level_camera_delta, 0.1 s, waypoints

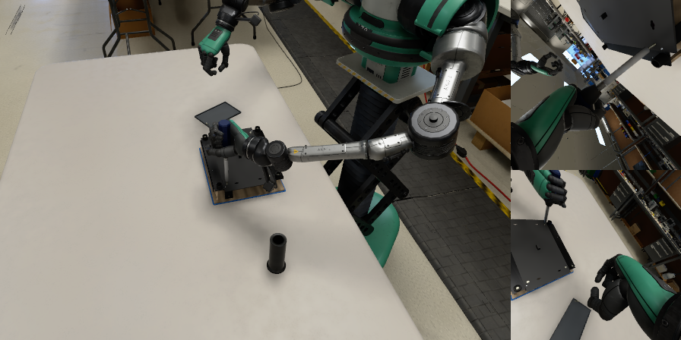R -117 593 1078, 0 100 0, -68 0 -74, 2, tips 18 34 106, 18 60 108, 7 44 74, -10 40 66, -21 39 60. L -137 620 757, -100 7 -5, 4 -13 -99, 0, tips 35 -64 102, 20 -38 67, 5 -37 67, -9 -33 63, -22 -32 60. Base. Camera 819, 0 68 73, 100 -1 0

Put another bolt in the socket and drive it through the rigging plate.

R500501501499500499501t500500500i500500500m500500500r500500499l500500500 L498500499500501500500t500499499i500493493m500491492r500490490l500490487 B500500500
